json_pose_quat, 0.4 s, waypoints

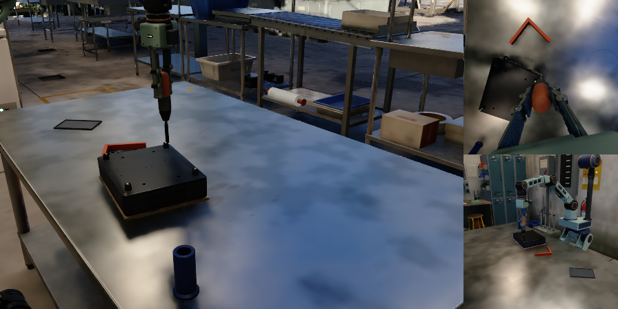R 645 78 230, 1 3 -100, 86 50 2, 36. Base. Camera 85 -1018 532, 54 75 -38, 81 -59 -1
{"arm": {"position": [0.645, 0.078, 0.230], "rotation": [0.004, -0.498, -0.867, -0.016], "gripper": 0.036}, "base": [0.000, 0.000, 0.000]}

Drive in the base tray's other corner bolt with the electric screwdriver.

{"arm": {"position": [0.645, 0.077, 0.225], "rotation": [0.006, -0.498, -0.867, -0.014], "gripper": 0.027}}
